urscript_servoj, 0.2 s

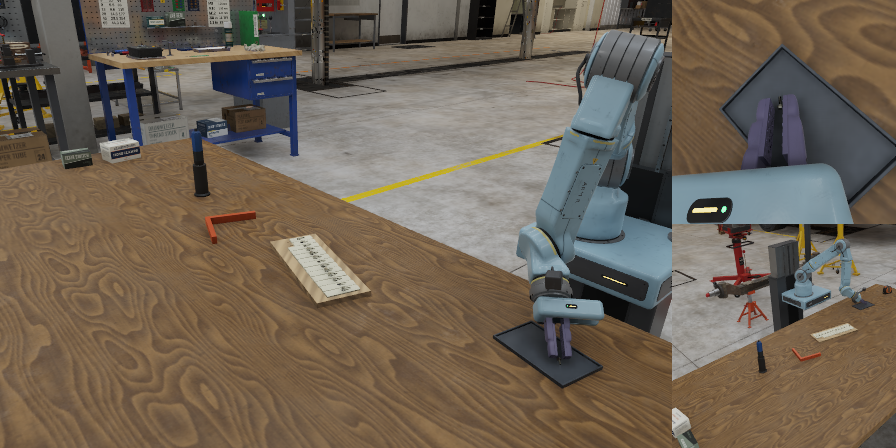R joints -25 48 -13 130 128 66 -6, 544 197 20, 60 55 -58, 68 -73 0, 10. Torso joints 455. Base. Camera 1273 510 551, -58 -71 -40, -77 63 0
servoj([-0.4292, 0.8409, -0.2296, 2.2611, 2.2352, 1.1549, -0.1025])
rq_move(219)
set_torso([0.455])
set_base([0.000, 0.000, 0.0000])

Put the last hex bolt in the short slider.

servoj([-0.4291, 0.8495, -0.2290, 2.2594, 2.2371, 1.1629, -0.1082])
